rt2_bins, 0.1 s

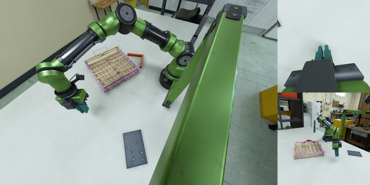R 313 450 89, -13 18 -98, 84 55 -1, 8. Camera 12 444 528, 23 -41 -88, -87 -49 0

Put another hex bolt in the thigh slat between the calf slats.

0 113 136 127 136 134 136 230
